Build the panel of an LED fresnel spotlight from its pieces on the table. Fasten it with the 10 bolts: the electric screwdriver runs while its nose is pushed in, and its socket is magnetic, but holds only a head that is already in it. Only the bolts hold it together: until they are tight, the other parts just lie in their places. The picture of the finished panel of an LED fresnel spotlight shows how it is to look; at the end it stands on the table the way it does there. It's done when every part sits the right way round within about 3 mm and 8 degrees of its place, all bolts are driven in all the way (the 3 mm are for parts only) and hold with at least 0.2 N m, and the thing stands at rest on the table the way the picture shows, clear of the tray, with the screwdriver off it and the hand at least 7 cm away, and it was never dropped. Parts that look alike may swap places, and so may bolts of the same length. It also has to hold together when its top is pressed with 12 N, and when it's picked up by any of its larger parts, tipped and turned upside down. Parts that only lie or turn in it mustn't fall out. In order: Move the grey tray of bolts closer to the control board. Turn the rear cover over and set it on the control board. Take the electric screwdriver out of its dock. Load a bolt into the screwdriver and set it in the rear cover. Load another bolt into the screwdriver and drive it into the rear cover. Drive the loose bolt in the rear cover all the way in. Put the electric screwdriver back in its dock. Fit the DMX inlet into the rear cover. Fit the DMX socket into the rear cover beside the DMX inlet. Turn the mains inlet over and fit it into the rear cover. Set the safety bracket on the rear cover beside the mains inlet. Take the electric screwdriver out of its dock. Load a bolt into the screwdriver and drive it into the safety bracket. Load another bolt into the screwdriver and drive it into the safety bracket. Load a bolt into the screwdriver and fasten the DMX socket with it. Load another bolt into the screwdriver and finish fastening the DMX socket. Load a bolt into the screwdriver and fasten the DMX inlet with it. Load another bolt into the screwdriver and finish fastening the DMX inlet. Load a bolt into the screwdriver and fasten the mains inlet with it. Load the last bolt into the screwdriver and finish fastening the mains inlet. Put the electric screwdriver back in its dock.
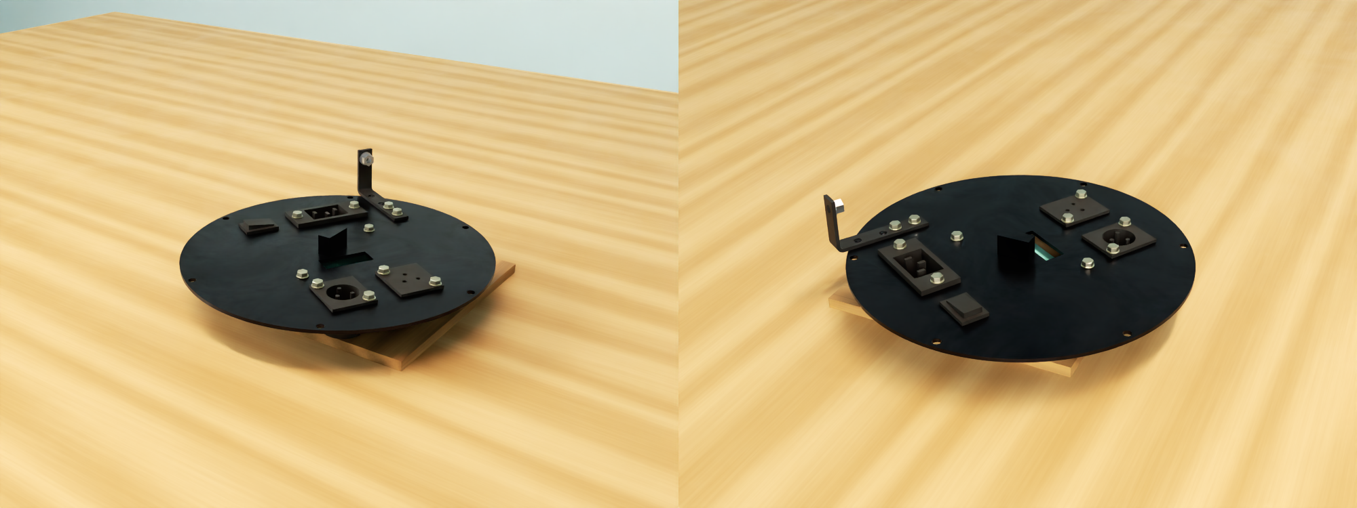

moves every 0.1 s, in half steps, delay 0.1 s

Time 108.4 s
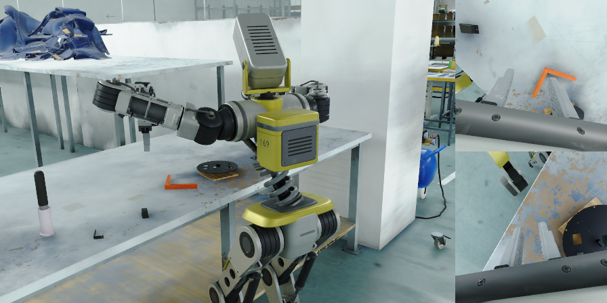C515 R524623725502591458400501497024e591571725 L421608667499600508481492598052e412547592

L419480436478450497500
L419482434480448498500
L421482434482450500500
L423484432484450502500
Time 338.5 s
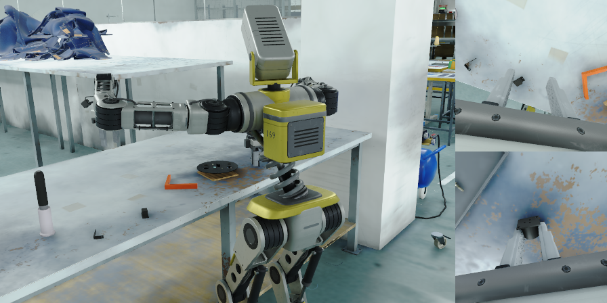C515 R528657760500600500526500403023e580566726 L394599650500600500551500586046e414559582

R500478500502498502500 L534502522504530498500
R496468502504492502500 L550504534508546499500
R488460501507482507500 L567504546510562497500
R480452500512468514500 L582502554512574499500
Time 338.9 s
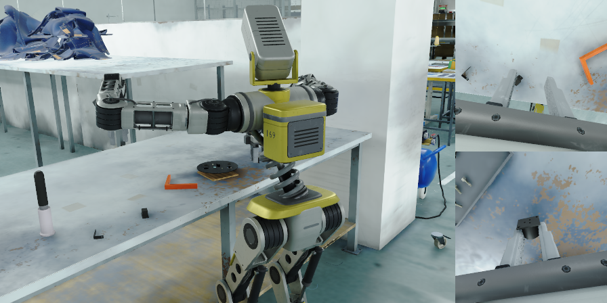C515 R527651760497600503532504405023e583562726 L405600657502600505577495564044e414559584

R474452501522452519500 L590502559514580502500
R466456500532440522500e549484496 L593504561516582502500
R462460498540434521500 L593504561516582502500
R463462494544432519500 L592504559516580504500
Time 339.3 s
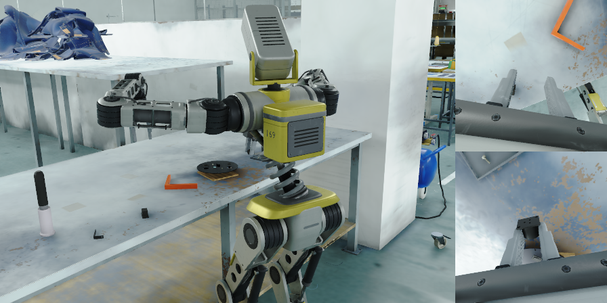C515 R521642760480597517562526426023e590558725 L422600669505599513599493515044e413559590

R463462490548434516500 L592504559517580508500
R466464484553436512500e543512493 L590504559519580510500
R468466480557440509500 L590502557521580511500
R472470479562444507500 L590500557521580511500
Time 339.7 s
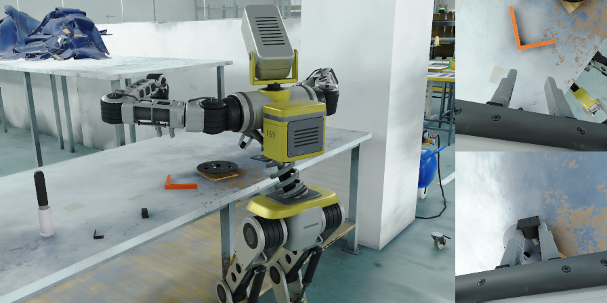C515 R513633757455580539583554486023e602559723 L445601683510597522585503448044e413559604

R471472474566446504500 L590500557522578515500e513496564
R471472470570450500500e529550493 L590502559522578517500
R475476471559462499500e527564493 L571500547518564514500e515498556
R482484480534478500500e525574489 L541498527511536507500
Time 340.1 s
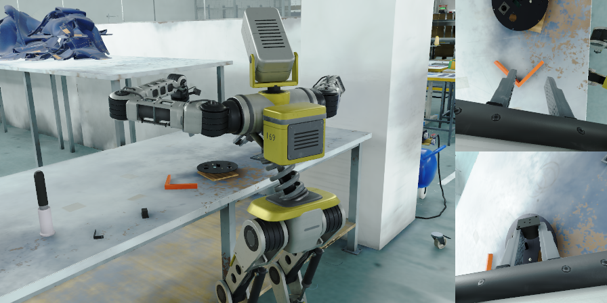C515 R506627750437558552578547541023e608568722 L463601695513594530544522413044e417559618

R493492491520490500500e526582481 L521500513508518503500
R493498491514492500500e523596475 L513502510504512502500
R497496494512494499500e520604464 L515500510504512502500
R497496494512494499500e513610455 L515500510504512502500
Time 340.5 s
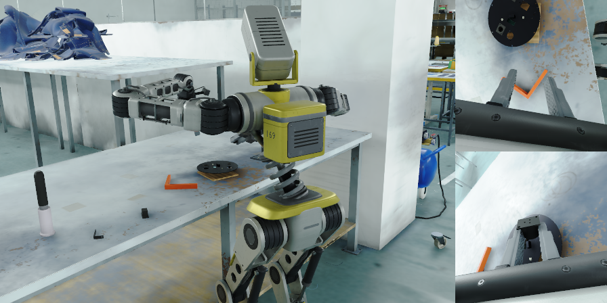C515 R505626748434552554575541552023e613588717 L467601698515593532532526409044e418558621

R493492491514494502500e502614446 L515498510504512502500
R498496496514496500500e494616435 L513500510504512504500
R498494496514496500500e483614425 L513500508504512504500
R500496496514496500500e472608416 L515500508506512503500
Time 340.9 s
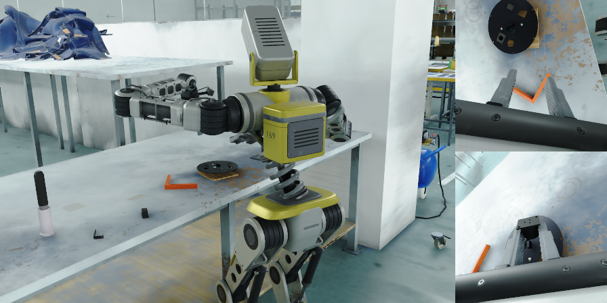C515 R504625746432547556573536559023e611612703 L471601700515593533523530407044e419558624

R502498496514496500500e462596413 L515500510506512503500
R500496496512496499500e456580414 L515500510504512504500
R498494496514496500500e442572411 L515502510504512504500
R499494492518494498500e415576383 L519502512505516505500
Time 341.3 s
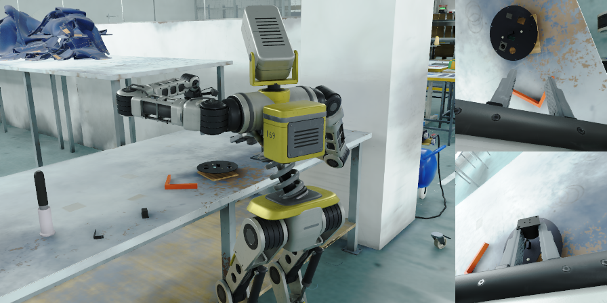C515 R504624745430542558570530564023e602631684 L474601702516592535513533407044e420558627

R499498490523494497500e404564376 L524502515507520505500
R499498490525496497500e425536400 L526502517507522507500
R499496488525496497500e463516437 L526502519507522507500
R497494488523494497500e492506463 L524502519507520507500
